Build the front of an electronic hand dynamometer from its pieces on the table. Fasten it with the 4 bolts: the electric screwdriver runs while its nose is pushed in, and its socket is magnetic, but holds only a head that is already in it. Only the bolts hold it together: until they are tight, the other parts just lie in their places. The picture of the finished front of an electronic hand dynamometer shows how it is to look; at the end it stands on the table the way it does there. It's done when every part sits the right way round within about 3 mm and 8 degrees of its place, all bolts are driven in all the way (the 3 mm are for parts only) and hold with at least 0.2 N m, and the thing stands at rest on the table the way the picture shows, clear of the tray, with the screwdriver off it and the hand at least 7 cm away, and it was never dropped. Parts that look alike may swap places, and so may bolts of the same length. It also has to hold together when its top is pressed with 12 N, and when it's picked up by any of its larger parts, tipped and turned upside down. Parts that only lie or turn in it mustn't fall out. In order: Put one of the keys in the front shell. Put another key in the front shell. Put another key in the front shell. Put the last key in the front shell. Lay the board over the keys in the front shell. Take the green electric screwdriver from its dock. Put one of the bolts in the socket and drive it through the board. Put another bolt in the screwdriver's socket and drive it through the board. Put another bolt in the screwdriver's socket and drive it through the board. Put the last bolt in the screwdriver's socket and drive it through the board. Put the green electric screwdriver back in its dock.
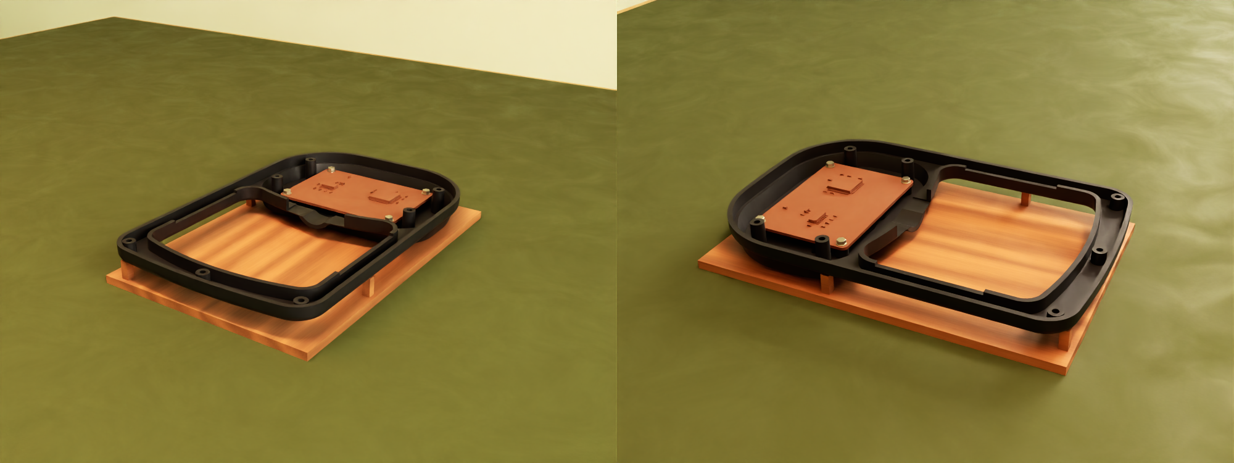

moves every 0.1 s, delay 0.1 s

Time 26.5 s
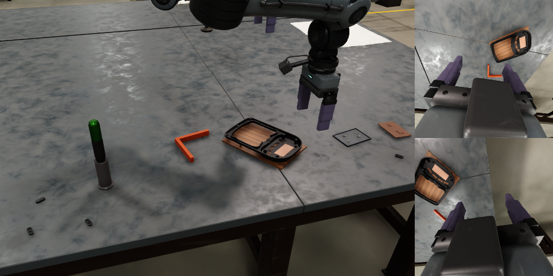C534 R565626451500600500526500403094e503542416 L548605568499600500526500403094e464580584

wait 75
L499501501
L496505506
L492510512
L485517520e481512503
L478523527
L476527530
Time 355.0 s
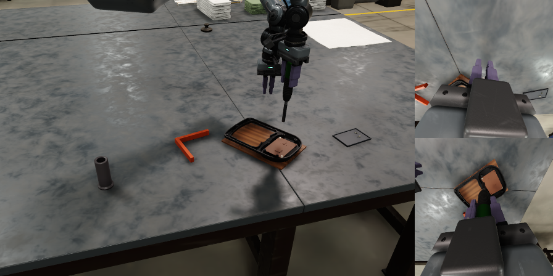C534 R564635521500600500546500411031e527538464 L559674581500600500600500492014e538564640

Le500503501
Re500497501
Le500503502
Re500497501
Le500503502
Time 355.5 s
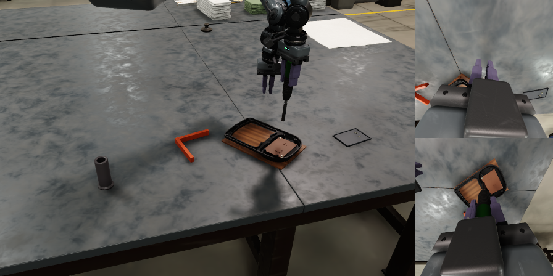C534 R564635521500600500546500411031e527539464 L560675581500600500600500492014e538565640

Re500496501
Le500503501
Re500497501
Le500503502
Re500497501
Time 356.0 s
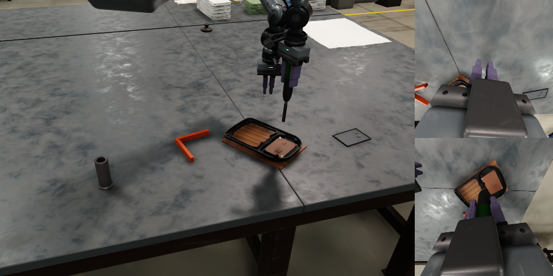C534 R564635521499600500546500411031e527538464 L559674581500600500600500492014e538564640

Le500504502
Re500496501
Le501503502
Re500497501
Le500503502
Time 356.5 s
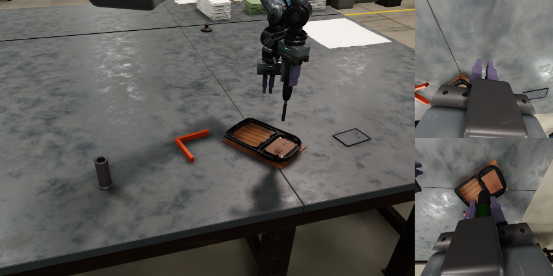C534 R564635521500600500546500411031e527538464 L560675581500600500600500492014e538565640

Re500496501
hold
R501497500
R500500500 L500500500
R500498500e500504499 Le500505504
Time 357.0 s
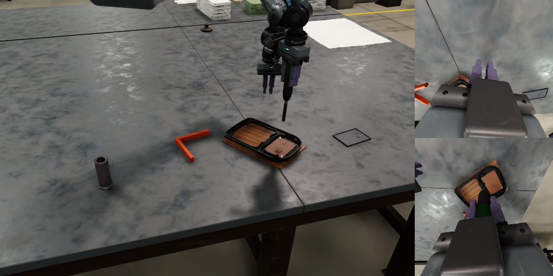C534 R564635521500600500546500411031e527538464 L560674581500600500600500492014e538564640

Le500509505
Le500510505
Le500509505
Le500510505
Le500511504
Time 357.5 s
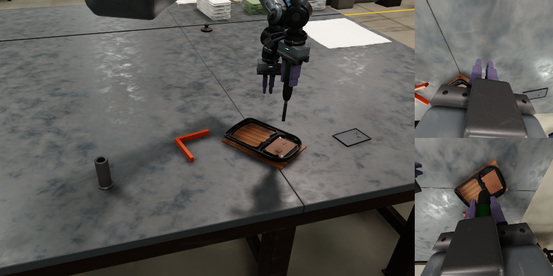C534 R564635521500600500546500411031e527542463 L560674581500600499600499492014e538569643

Le499511504
Le500511504
L500501500e500510503
Le500509503
hold
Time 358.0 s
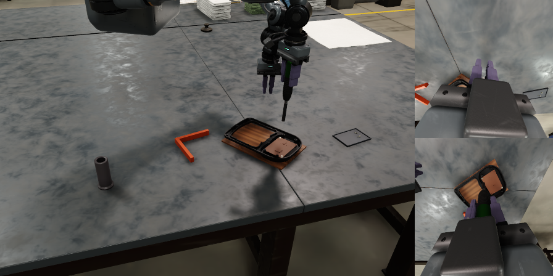C534 R564635521500600500546500411031e527546462 L559674581500600499600500492014e538575645

R500500500 Le500507502
hold
hold
hold
hold
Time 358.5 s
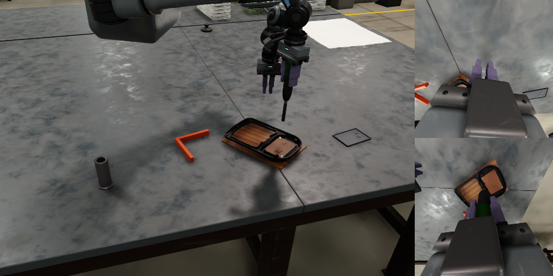C534 R564635521500600500546500411031e526547461 L560674581500600499600500492014e537576645

L500501500
hold
hold
B503499500
B513494500
B526487500
